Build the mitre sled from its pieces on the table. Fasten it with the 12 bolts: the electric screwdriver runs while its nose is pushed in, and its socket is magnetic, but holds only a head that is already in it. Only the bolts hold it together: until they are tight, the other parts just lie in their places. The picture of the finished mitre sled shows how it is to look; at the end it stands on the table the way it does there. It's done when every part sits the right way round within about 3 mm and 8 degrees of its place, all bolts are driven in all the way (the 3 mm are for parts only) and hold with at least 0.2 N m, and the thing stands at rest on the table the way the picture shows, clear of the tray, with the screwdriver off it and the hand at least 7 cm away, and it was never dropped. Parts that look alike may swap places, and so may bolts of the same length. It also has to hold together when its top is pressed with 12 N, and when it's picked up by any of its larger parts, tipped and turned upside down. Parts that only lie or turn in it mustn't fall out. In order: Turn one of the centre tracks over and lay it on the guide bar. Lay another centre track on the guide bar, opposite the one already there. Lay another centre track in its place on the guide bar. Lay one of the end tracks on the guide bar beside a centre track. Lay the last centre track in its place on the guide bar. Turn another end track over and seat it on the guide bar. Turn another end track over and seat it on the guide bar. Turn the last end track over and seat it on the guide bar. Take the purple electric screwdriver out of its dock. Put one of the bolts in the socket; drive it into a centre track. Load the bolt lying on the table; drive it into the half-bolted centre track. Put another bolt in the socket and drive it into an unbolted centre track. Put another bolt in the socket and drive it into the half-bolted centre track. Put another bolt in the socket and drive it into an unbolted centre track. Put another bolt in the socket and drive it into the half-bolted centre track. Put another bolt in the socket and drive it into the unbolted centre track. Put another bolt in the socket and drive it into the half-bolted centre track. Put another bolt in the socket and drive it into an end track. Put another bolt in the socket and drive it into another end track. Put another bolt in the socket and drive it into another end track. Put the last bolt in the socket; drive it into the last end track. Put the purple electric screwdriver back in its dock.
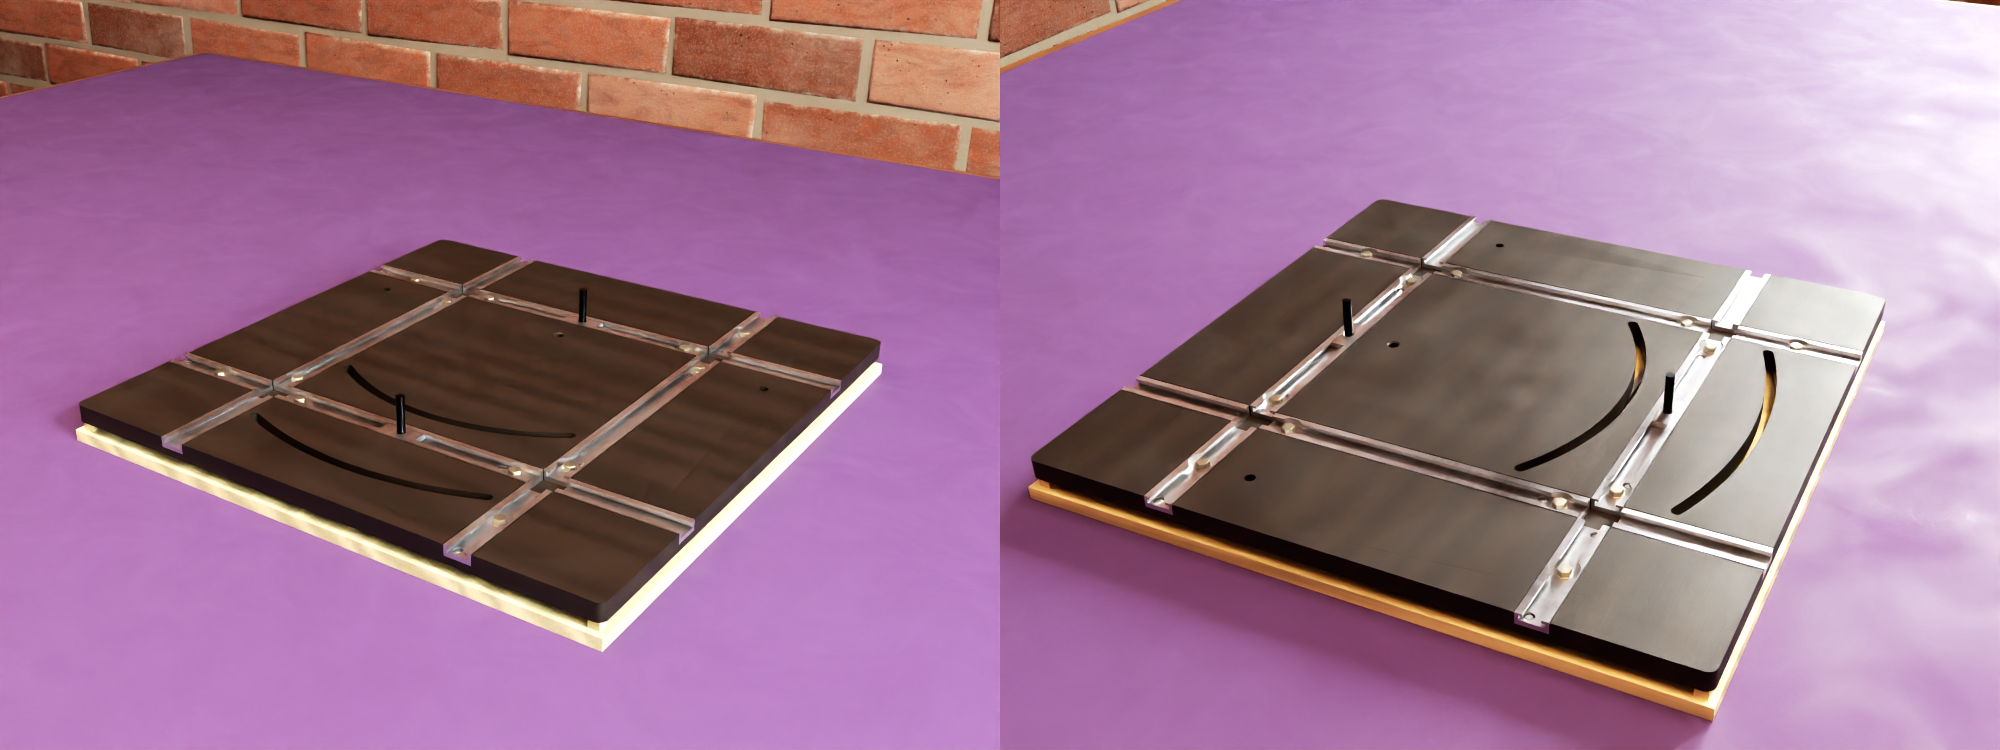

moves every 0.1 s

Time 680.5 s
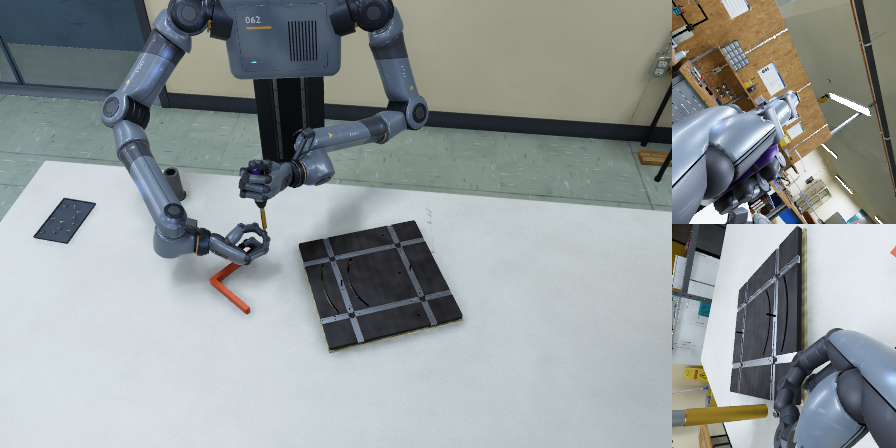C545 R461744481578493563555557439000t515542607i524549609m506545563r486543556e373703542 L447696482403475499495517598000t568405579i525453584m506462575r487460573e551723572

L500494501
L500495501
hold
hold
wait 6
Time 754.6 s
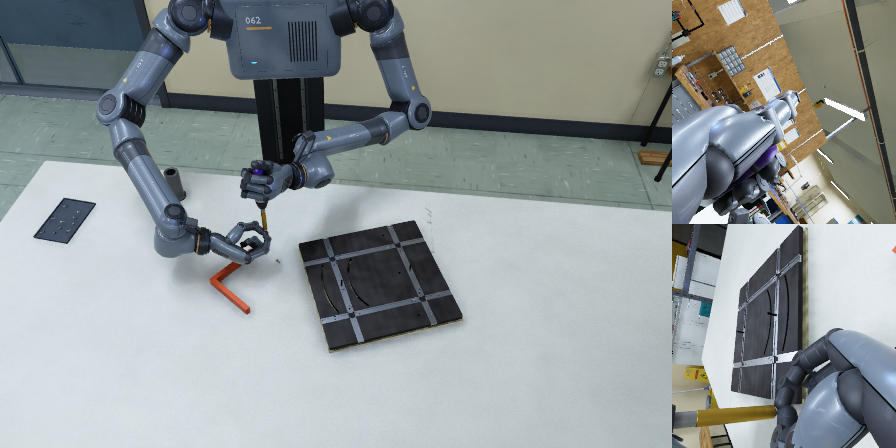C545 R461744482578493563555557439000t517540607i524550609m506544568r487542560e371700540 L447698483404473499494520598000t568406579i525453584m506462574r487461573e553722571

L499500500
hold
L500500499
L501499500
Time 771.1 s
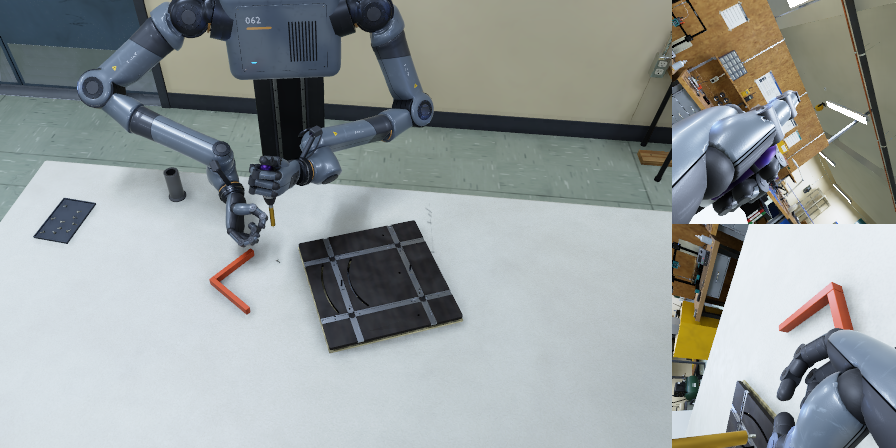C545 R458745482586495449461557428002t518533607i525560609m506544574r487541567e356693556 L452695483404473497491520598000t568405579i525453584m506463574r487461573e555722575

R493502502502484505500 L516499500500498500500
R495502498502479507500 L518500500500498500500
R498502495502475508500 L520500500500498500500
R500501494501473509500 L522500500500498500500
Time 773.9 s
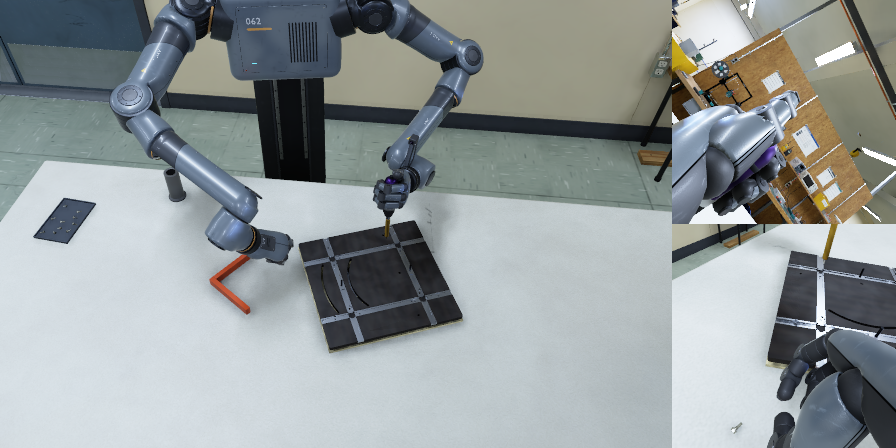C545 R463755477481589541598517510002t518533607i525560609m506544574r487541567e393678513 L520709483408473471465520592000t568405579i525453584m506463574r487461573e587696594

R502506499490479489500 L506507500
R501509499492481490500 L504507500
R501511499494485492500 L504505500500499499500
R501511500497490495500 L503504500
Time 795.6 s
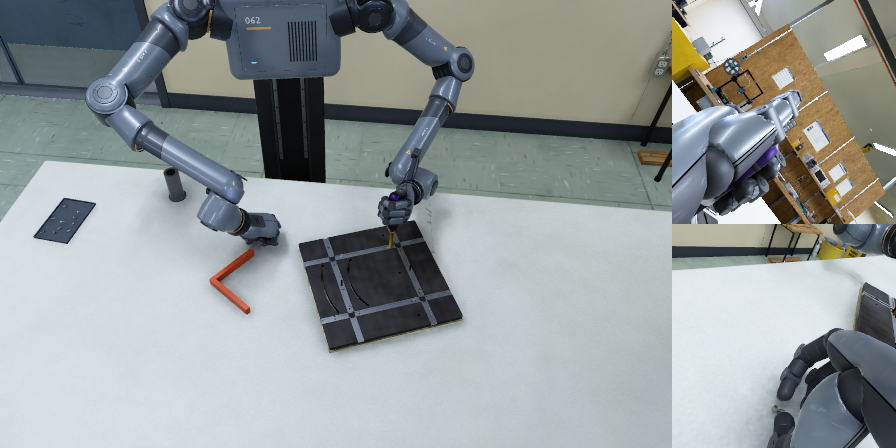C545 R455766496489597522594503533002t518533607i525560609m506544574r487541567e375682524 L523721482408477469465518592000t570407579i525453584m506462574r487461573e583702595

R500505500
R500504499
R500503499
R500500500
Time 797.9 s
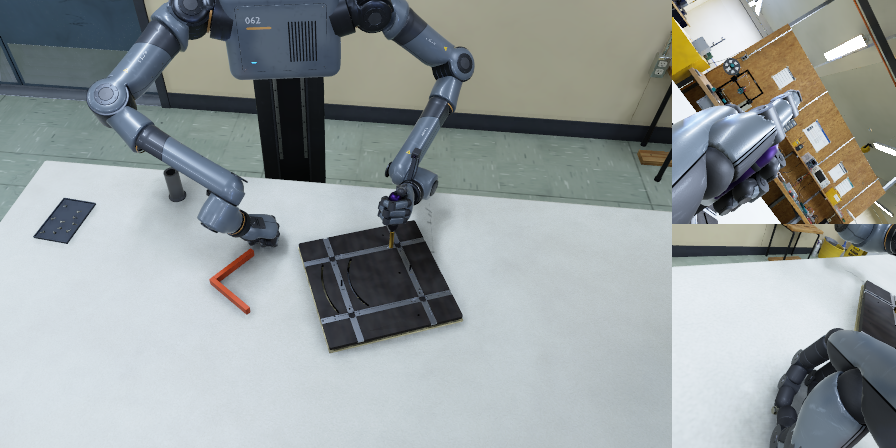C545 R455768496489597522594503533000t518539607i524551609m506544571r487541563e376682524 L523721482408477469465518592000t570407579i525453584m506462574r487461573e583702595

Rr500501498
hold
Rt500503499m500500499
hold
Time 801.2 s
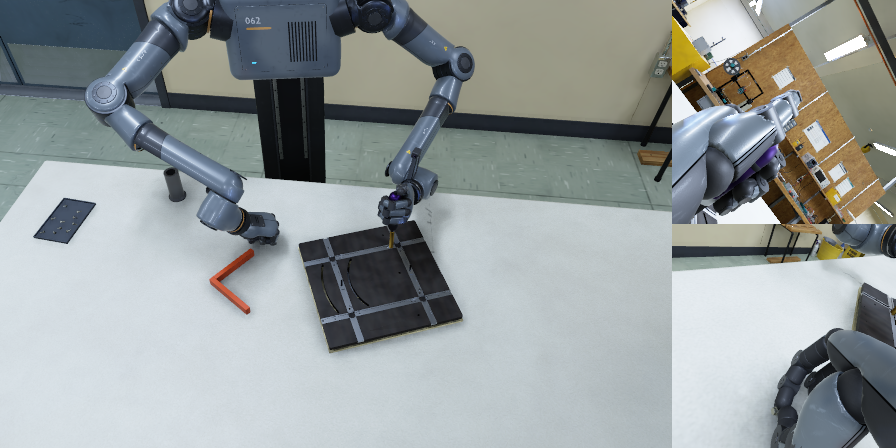C545 R455765496489597522595503532000t517539607i524550609m506544568r487542561e375681524 L523721482408477469465518592000t570407579i525453584m506462574r487461573e583702595

R501489498502506503500 L501498500
R501488496503511504500 L501494501
R500490495505516506500 L500489501
R500492495507520507500 L499481501
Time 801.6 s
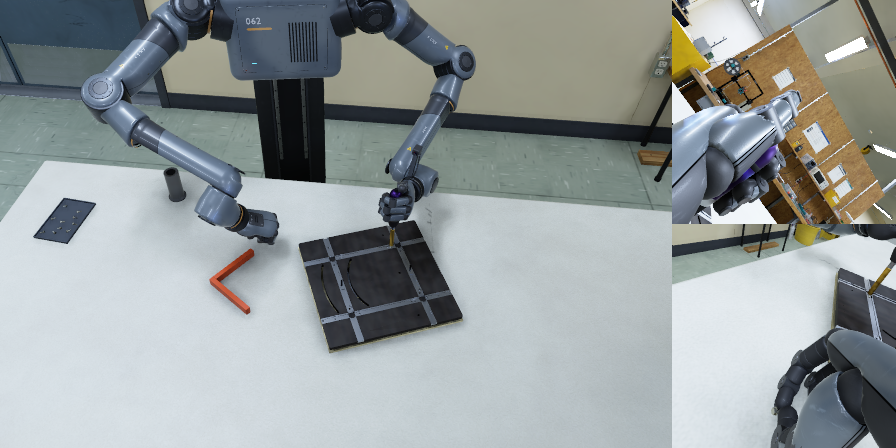C545 R455761494487594531599509513000t517539607i524550609m506544568r487542561e373679524 L523717482408476469464517592000t570406579i525453584m506463574r487461573e583702596

R500493494508524507500 L495479501501501500500
R500494494510526507500e497492499 L490478500
R500496493511527506500 L485479500500502499500
R499496492511527505500 L482480500500502499500
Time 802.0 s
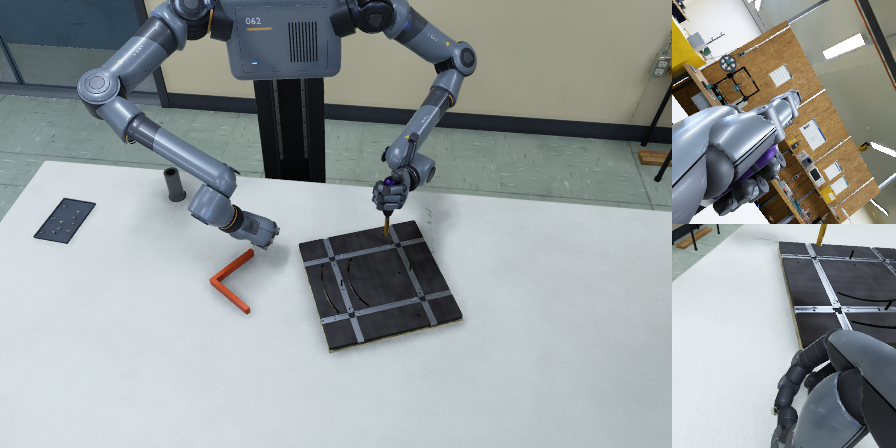C545 R456758492494587549595520476000t517539607i524550609m506544568r487542561e372676524 L518708482407476471467516593000t570406579i525453584m506463574r487462573e584700598

R498496493512527504500 L477482499499503500500
R498496493513527503500 L472485499499504500500
R498497493513527501500t502502500 L467488499499504500500
R498497493512527500500 L464490500500505500500
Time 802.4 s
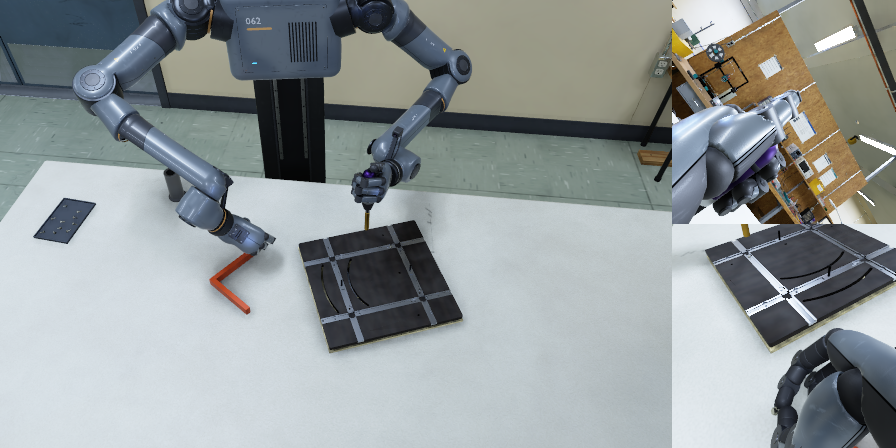C545 R456756489518574564575532442000t517539607i524550609m506544568r487542561e368675527 L503702482406475478473517595000t570406579i525453584m506463574r487462573e580706594

R497496494512526499500e491495507 L463491501500505499500
R497496494513526497500 L463489501499505499500
R498497494513524495500 L463490500499505500500
R498497494513520494500 L463491500500505500500
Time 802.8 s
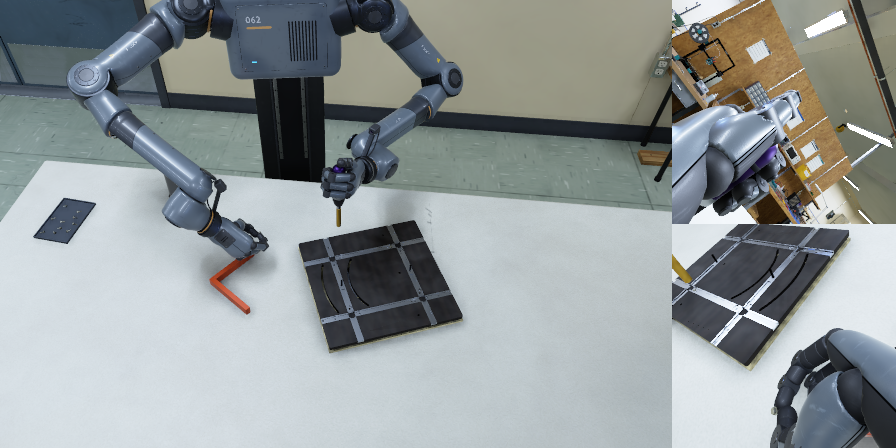C545 R456754486543561566555540427000t517539607i524551609m506544568r487542561e365674529 L488698483405474484479518596000t570406579i525453584m506463574r487462573e575710590

R499496494513516493500 L464490500499505499500
R500496494513512492500 L464491499499505499500
R500496493514509491500 L465491499500504500500
R500495493514507491500 L466492500500504500500
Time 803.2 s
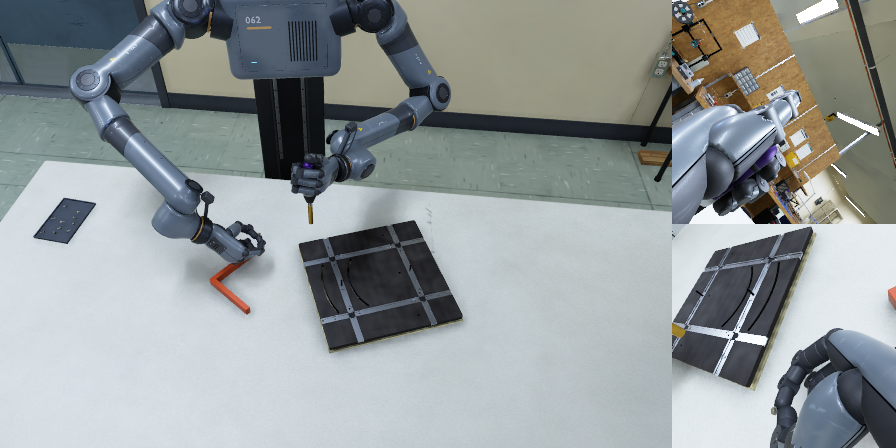C545 R456751483561540568548549427000t517539607i524551609m506544568r487542561e365678532 L472694483404473491486518597000t570406579i525453584m506463574r487462573e567717583

R499495493513506490500 L465493500499504500500
R499496493513505489500 L466494500499504500500
R500496493513505488500 L467495500500504499500
R501496494513505489500e508513499 L469498500500503499500
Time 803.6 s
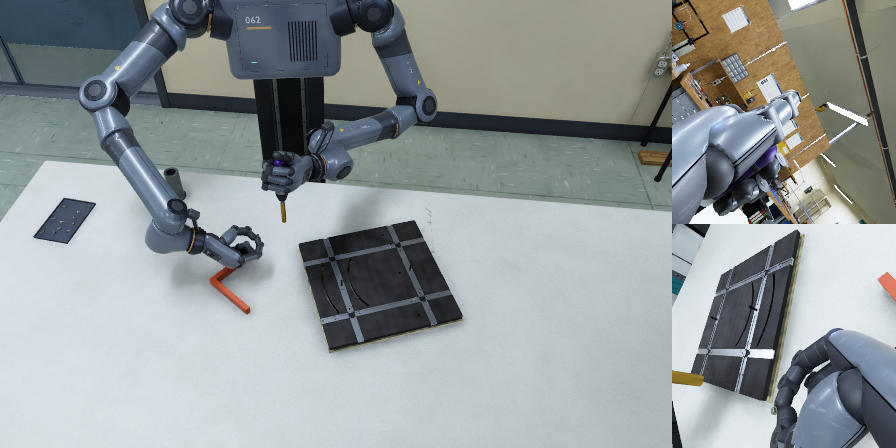C545 R456748480572515568551555434000t517539607i524551609m506544568r487542561e368685532 L457692483404473498492519598000t570406579i525453584m506463574r487462573e558721577

R502496495512505489500 L474501500
R503496496510505490500 L478504501500501500500
R504496500508504492500e504514507 L484504501
R507496503506503494500 L489504501500501499500
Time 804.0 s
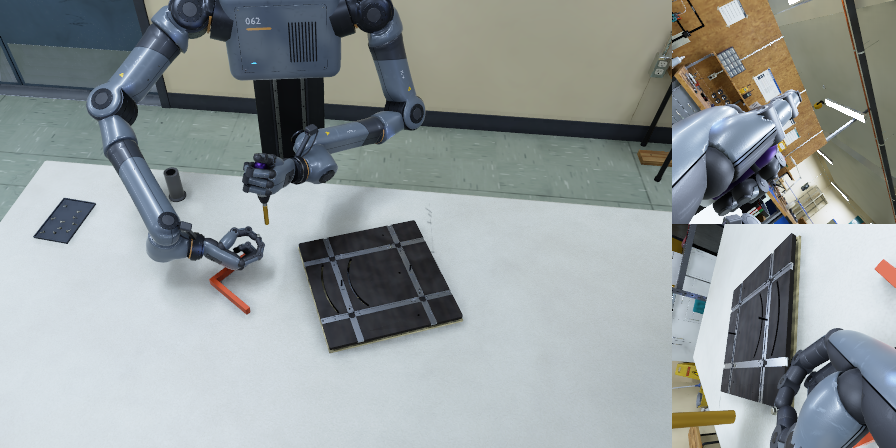C545 R458746479577495564555557438000t517539607i524551609m506544568r487542561e371691533 L448694483404473499494519598000t570406579i525453584m506463574r487462573e550725575

R508496505503502496500e501509507 L492504501
R509496505501501498500 L496504499
R506498505e499506505 L499502499
R504499504 L500501500
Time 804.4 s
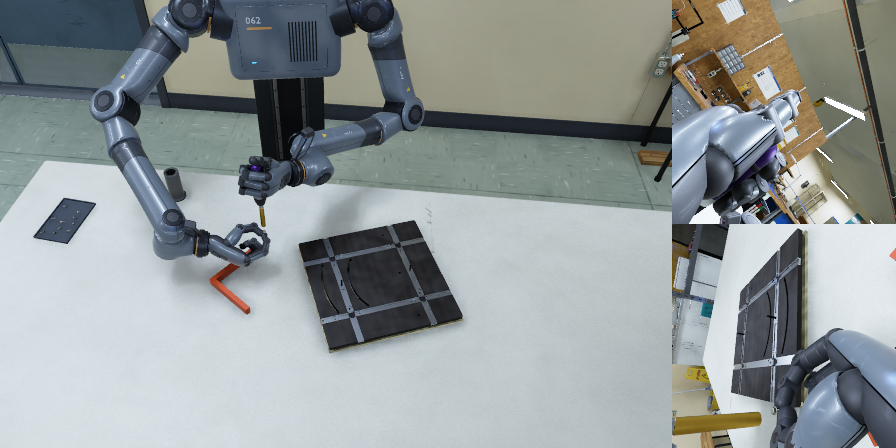C545 R461744481577492563555556439000t517539607i524551609m506544568r487542561e371694535 L446695483404473500494519598000t570406579i525453584m506463574r487462573e549725574

hold
L500500500
hold
hold
hold
hold
hold
hold
hold
hold
Rt501502500
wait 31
L500500500
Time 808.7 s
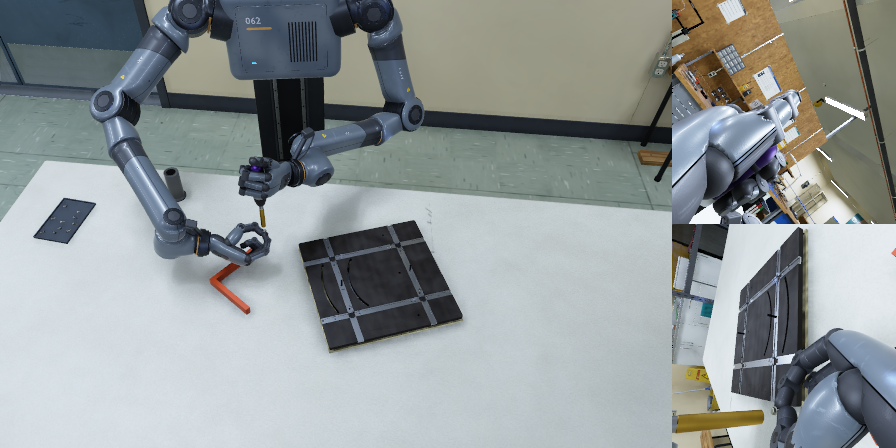C545 R461744481578492563555556439000t517539607i524551609m506544568r487542561e371694536 L446695483404473500494519598000t570406579i525453584m506463574r487462573e549725574

L500501500499500499500
L501503500
R500499500 L501504499
L500503499
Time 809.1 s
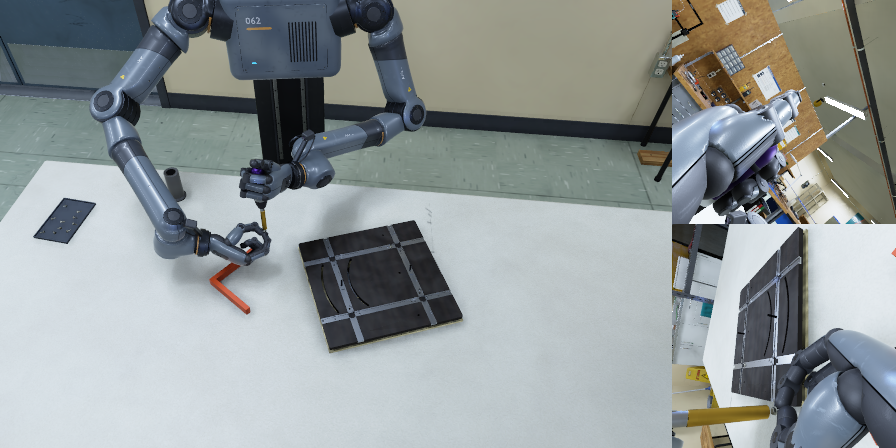C545 R461744481578492563555556439000t517539607i524551609m506544568r487542561e371694536 L447697482404474500494520598000t570406579i525453584m506463574r487462573e550724573

L500502500500499499500
hold
hold
hold
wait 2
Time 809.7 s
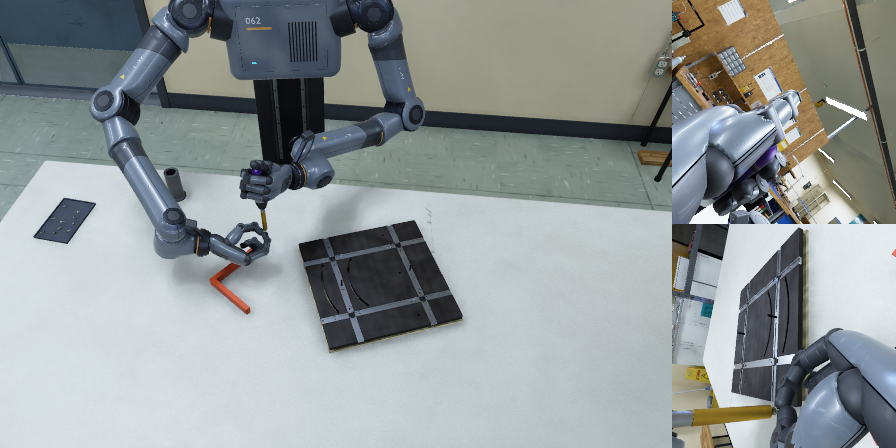C545 R461744481578492563555556439000t517539607i524551609m506544568r487542561e371694536 L447697482403474499493520598000t570406579i525453584m506463574r487462573e549725574

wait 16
L500500500
L500501500
hold
hold
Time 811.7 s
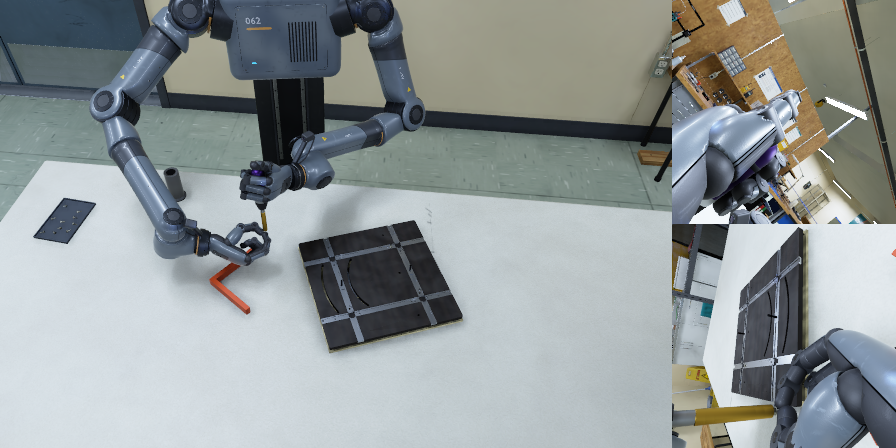C545 R461744481578492563555556439000t517539607i524551609m506544568r487542561e371694536 L447698482403474499493520598000t570406579i525453584m506463574r487462573e549725573

L500500501
hold
L500500501
L499500501
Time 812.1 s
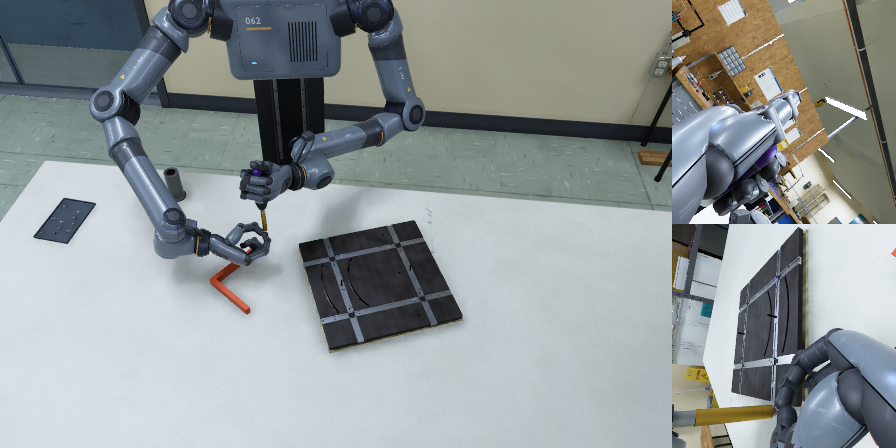C545 R461744481578492563555556439000t517539607i524551609m506544568r487542561e371694536 L447698482403474499493520598000t570406579i525453584m506463574r487462573e549725573

L498500500
L499500499
L500500498
L502500499
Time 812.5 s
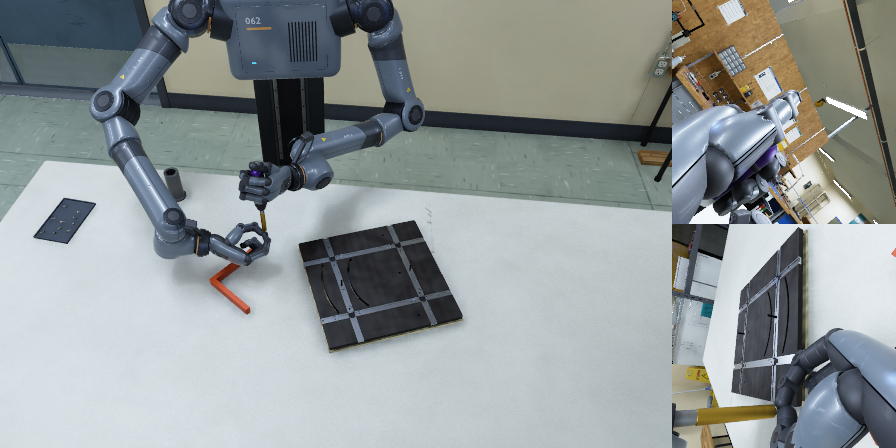C545 R461744481578492563555556439000t517539607i524551609m506544568r487542561e371694536 L446698482403474499494520598000t570406579i525453584m506463574r487462573e549725573

hold
L502500501
L501500502
hold
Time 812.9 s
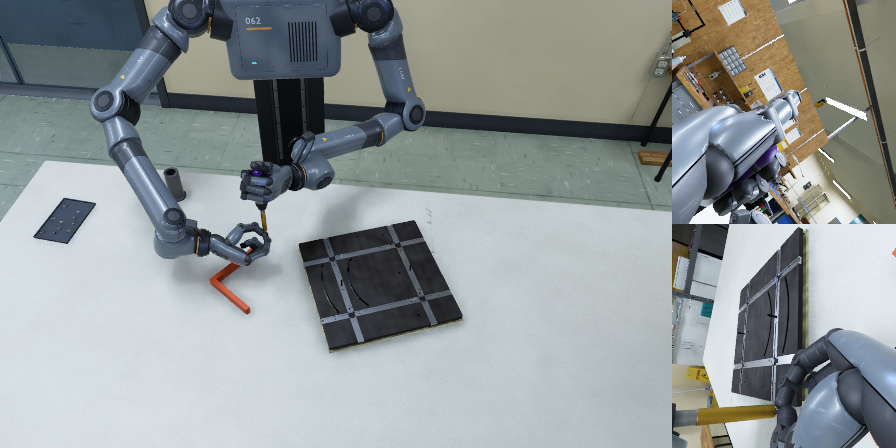C545 R461744481577492563555556439000t517540607i524551609m506544568r487542561e371694536 L447698482403474499493520598000t570406579i525453584m506463574r487462573e549724573

L499499501
hold
L499500500
hold
L500500500
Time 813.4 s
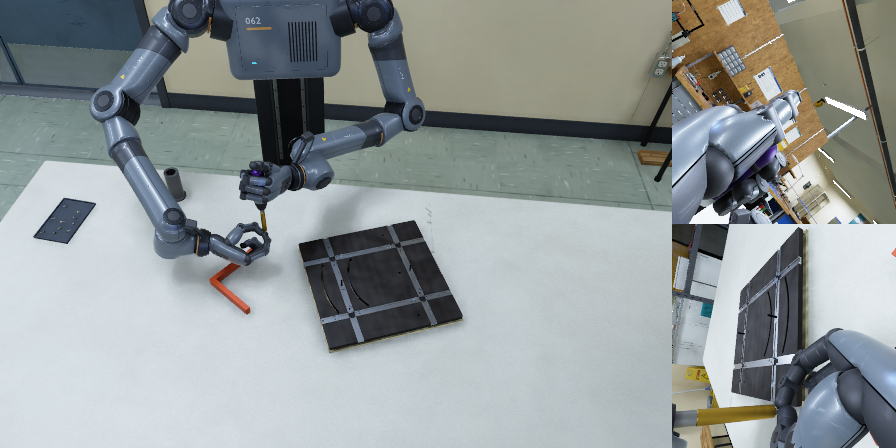C545 R461744481578492563555556439000t517540607i524551609m506544568r487542561e371694536 L446698482403474499494520598000t570406579i525453584m506463574r487462573e549725573

L501500500
hold
hold
hold
hold
hold
hold
hold
hold
L500499500
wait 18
R500500501500502500500
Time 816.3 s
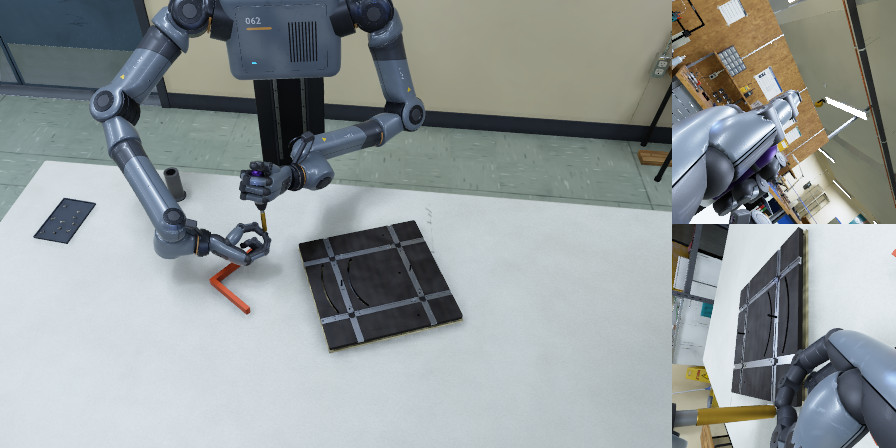C545 R461744481578492562555556438000t517540607i524551609m506544568r487542561e371694536 L447698482403474499493520598000t570406579i525453584m506463574r487462573e549725573

R500500501500506500500
R499499502500510500500
R499499503500513500500
R499500503500515500500e484502521 L500499501
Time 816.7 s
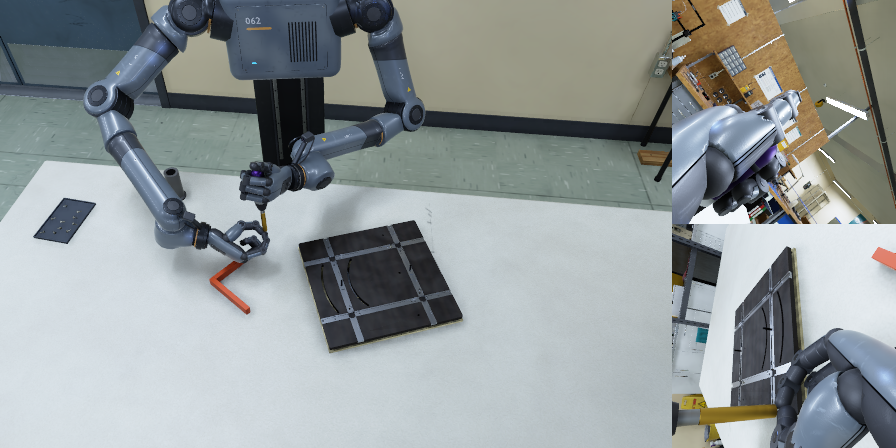C545 R461744481587492549544556430000t517540607i524551609m506544568r487542561e366694541 L446698482403474499493520598000t570406579i525453584m506463573r487462573e549725573

R499500502500516500500e485505525 L500500501
R499500502500517500500
R499500502500517500500 L500499500499500499500
R500500502500517500500 L500500500
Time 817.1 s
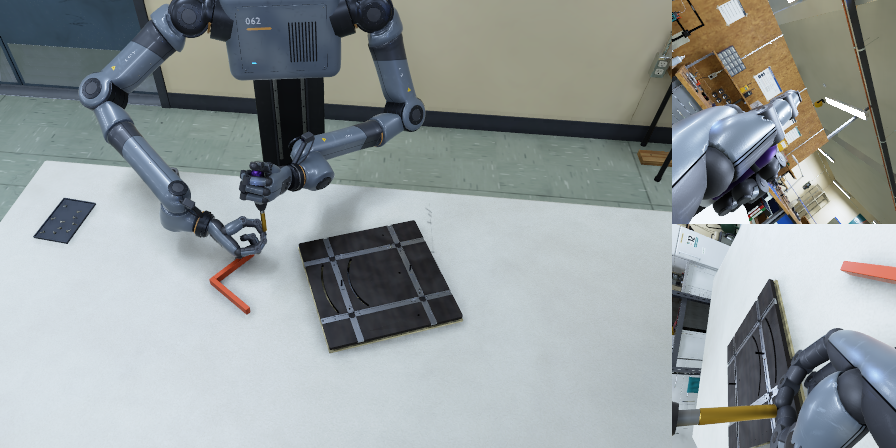C545 R461744481596493526525556421000t517540607i524551609m506544568r487542561e360694550 L446698482403474499493520598000t570406579i525453584m506463573r487462573e549725573

R500500502501516500500
R500500502500516500500
R500500502500517500500 L501500500
R500500502500517499500
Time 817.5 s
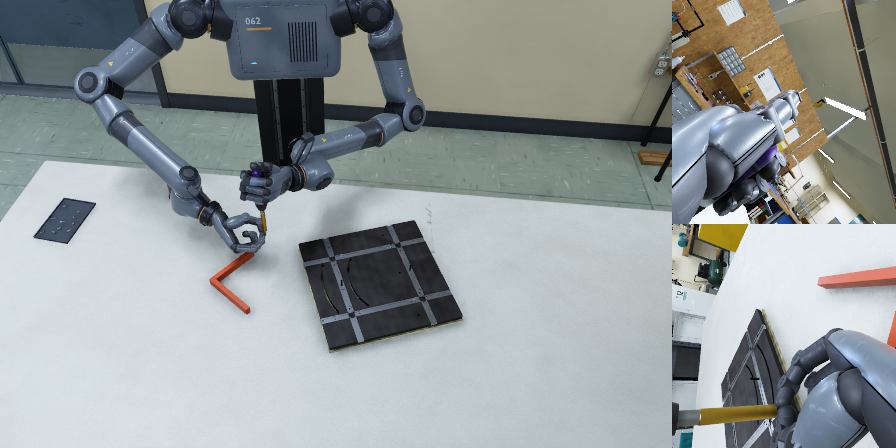C545 R461744480600493501505557418000t517540607i524551609m506544568r487542561e356693555 L447699482403474499493520598000t570406579i525453584m506463574r487462573e549725573

R500500502500517499500
R500500502500517500500 L500500500
R500500502500516500500
R501499502500516500500 L500500500
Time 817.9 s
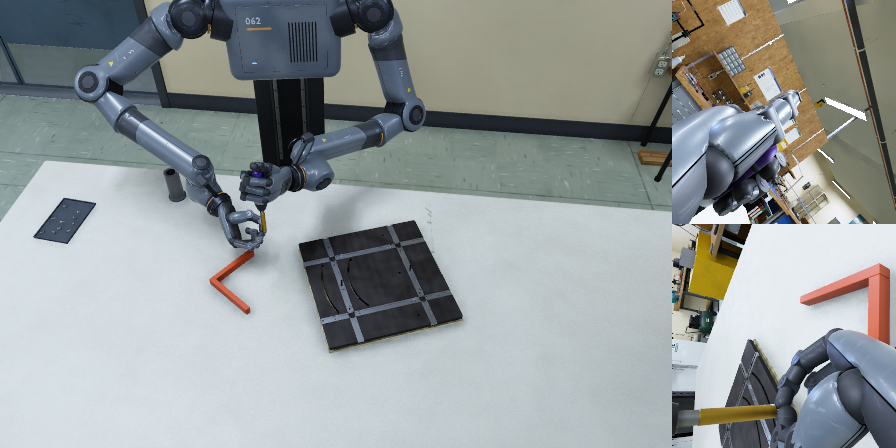C545 R461744480597492476484557419000t517540607i524551609m506544568r487542561e355693557 L446699482403474499493520598000t570406579i525453584m506463574r487462573e549725573

R501499503500517500500
R500500502500516500500
R501500502500515500500 L501501501
R501500502500513500500
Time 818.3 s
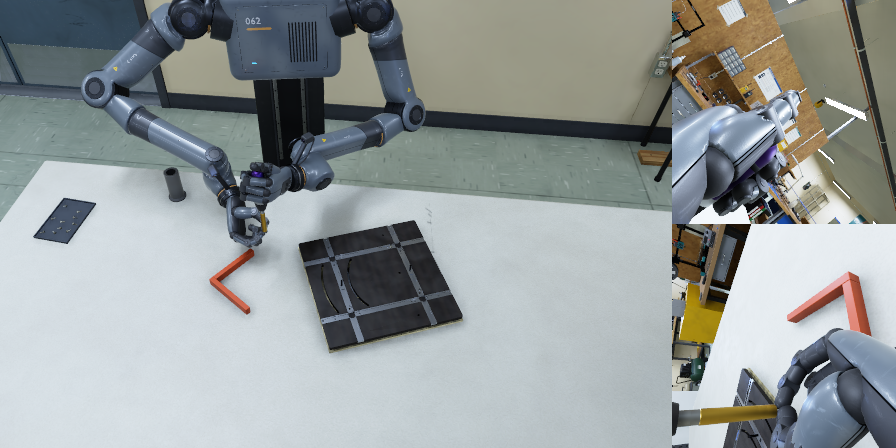C545 R461745480588493454465557425000t517540607i524551609m506544568r487542561e357697560 L447699482403474499493520598000t570406579i525453584m506463574r487462573e549725573

R501500501500511500500
R500499501500507500500 L500499500
R500499501500503500500
L500500500
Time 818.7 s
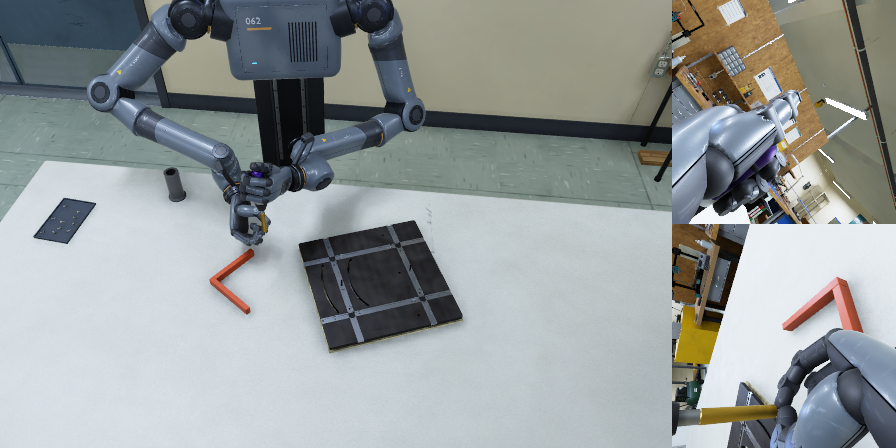C545 R461745480584493446459557429000t517540607i524551609m506544568r487542561e359701561 L446699482403474499493520598000t569406579i525453584m506463574r487462573e549725573

hold
hold
L501499500
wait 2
L500500500
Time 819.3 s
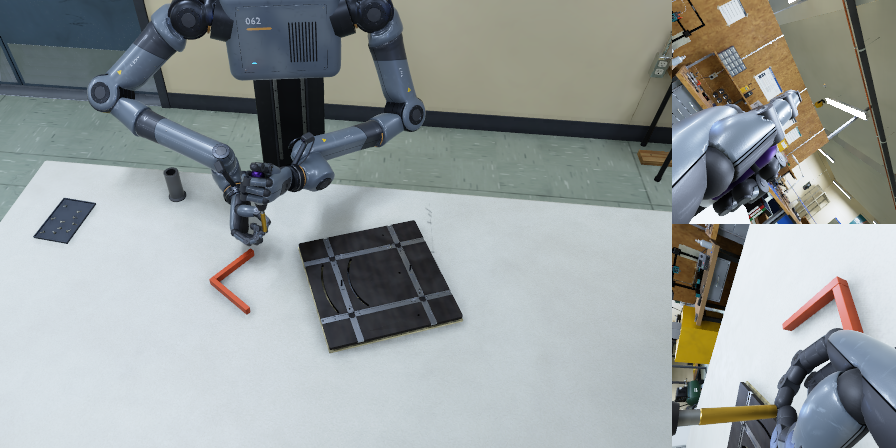C545 R461745480584493446459557429000t517540607i524551609m506544568r487542561e360701561 L447699482403474499493520598000t569406579i525453584m506463574r487462573e549725573

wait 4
Rt501500500i500498499
Rt500499500i500501500
hold
Rt500498500i500502500
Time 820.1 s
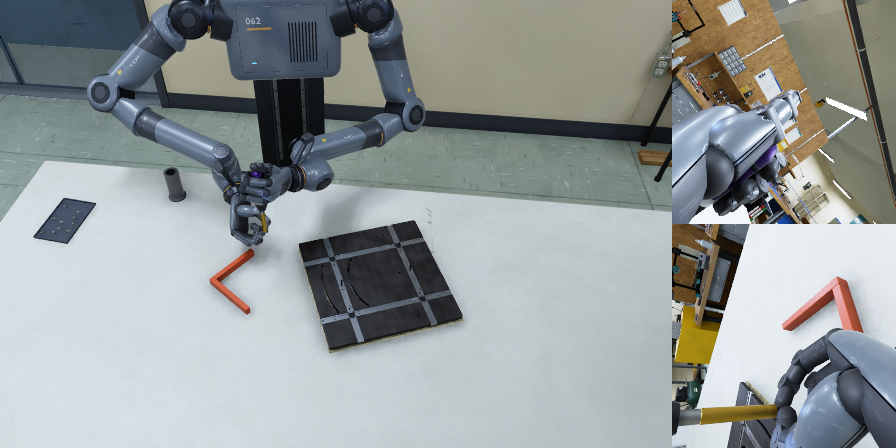C545 R461745480584493446459557429000t517539608i524552609m506544568r487542561e360701561 L446699482403474499493520598000t570406579i525453584m506463574r487462573e549725573

Rt500497500i500502500
Rt500495500i500504499
Rt500494500i501507500m500500503r500499503
Rt500497500m500500505r500499504
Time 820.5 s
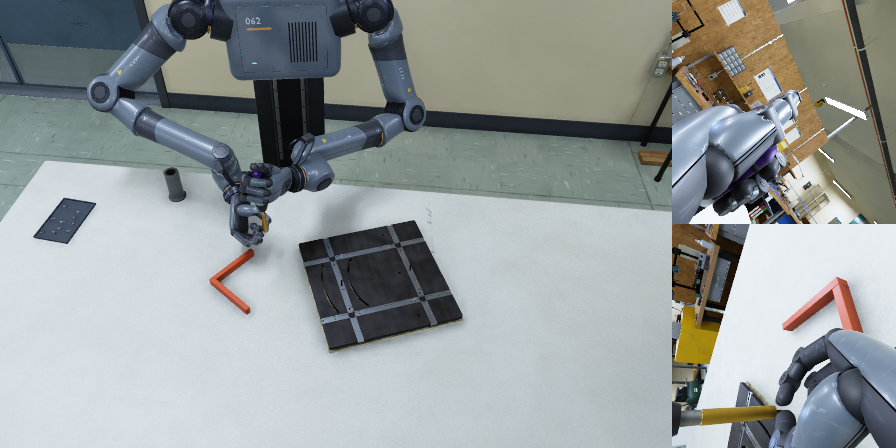C545 R461744480584493446459557429000t517534608i525556609m506544568r487541561e359701561 L447699482403474499493521598000t569406579i525453584m506463573r487462573e550724573

Rm500500505r500499504
Ri500501500m500500504r500500503 L500499501
Rr500500502 L500497501
L500496500
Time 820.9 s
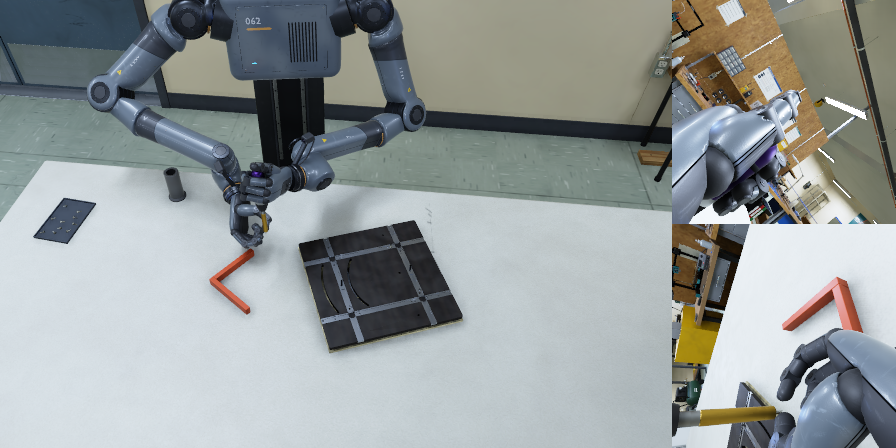C545 R461745480584493446459557429002t517533608i525560609m506544574r487541566e359701561 L447699482403474499494521598000t569406579i525453584m506463573r487462573e550725573

Rm500500501 L500494500
L500492501
L500492501
L500494501
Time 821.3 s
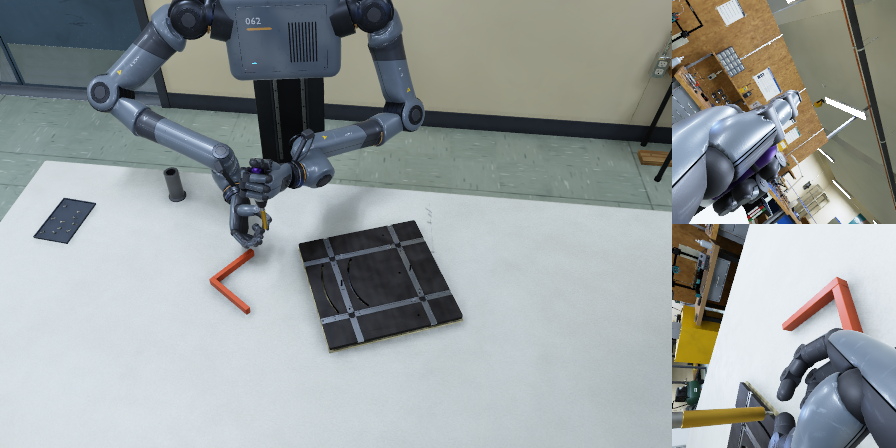C545 R461745480584493446459557429002t517533608i525560609m506543575r487541566e359701561 L447696482403474499494521598000t569406579i525453584m506463573r487462573e549725574

L500496500500500500500
hold
hold
hold
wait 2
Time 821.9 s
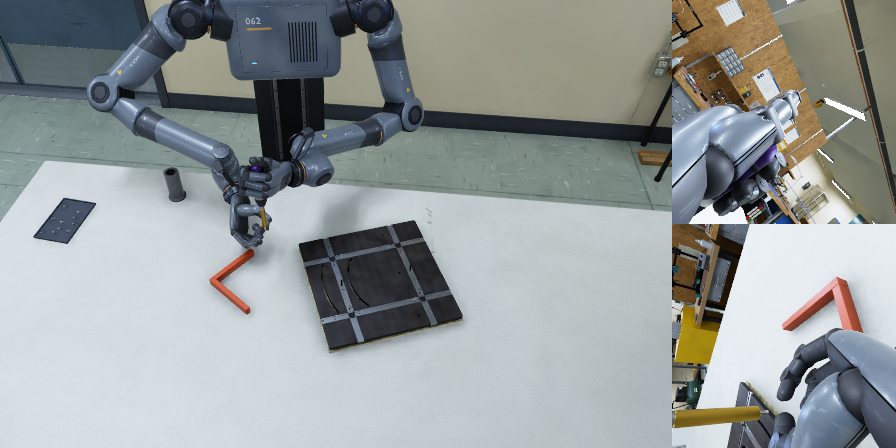C545 R461745480584493446459557429002t517533608i525560609m506543575r487541566e359701561 L447695482403474499493520598000t569406579i525453584m506463573r487462573e548725574

R500500500
hold
hold
hold
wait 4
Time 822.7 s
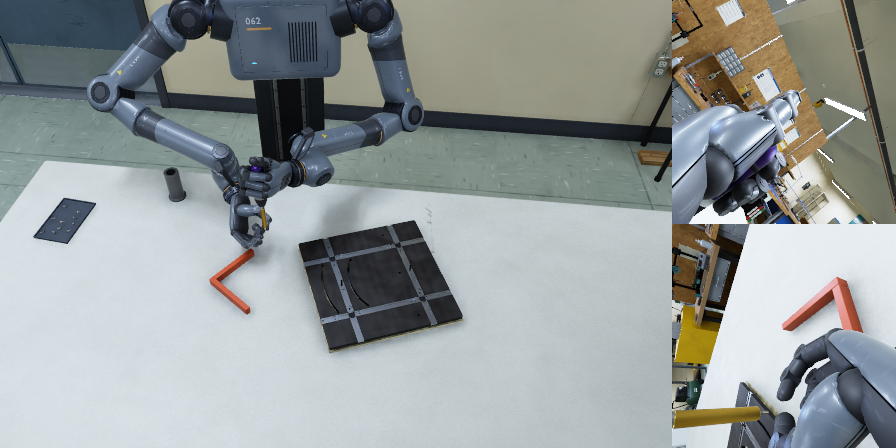C545 R461745480584493446459557429002t517533608i525560609m506543575r487541566e359701561 L447695482403474499493520598000t569406579i525453584m506463573r487462573e548725574

hold
hold
hold
hold
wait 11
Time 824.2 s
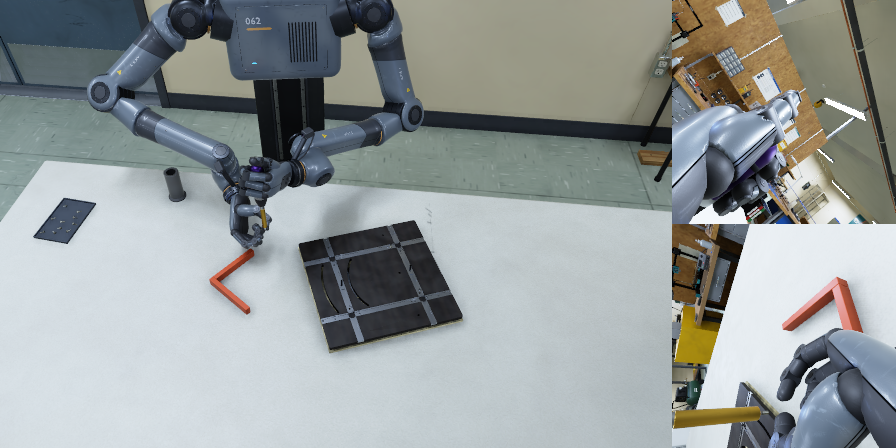C545 R461745480584493446459557429002t517533608i525560609m506543575r487541566e359701561 L447695482403474499493520598000t569406579i525453584m506463573r487462573e548725574

hold
hold
hold
hold
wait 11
